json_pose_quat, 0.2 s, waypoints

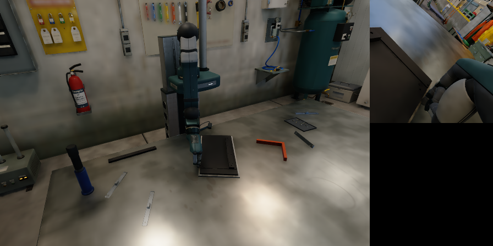R 588 -224 17, 13 -6 -99, 90 -41 14, 0, tips 21 44 80, 18 48 124, 6 44 74. Base. Camera 1212 -543 600, -81 35 -47, 42 91 -5
{"arm": {"position": [0.588, -0.224, 0.017], "rotation": [0.059, 0.839, 0.540, 0.038], "gripper": 0.000, "thumb": [0.021, 0.044, 0.080], "index": [0.018, 0.048, 0.124], "middle": [0.006, 0.044, 0.074]}, "base": [0.000, 0.000, 0.000]}

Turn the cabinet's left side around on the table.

{"arm": {"position": [0.592, -0.219, 0.018], "rotation": [0.059, 0.837, 0.543, 0.038], "thumb": [0.021, 0.044, 0.081], "index": [0.017, 0.047, 0.125]}}
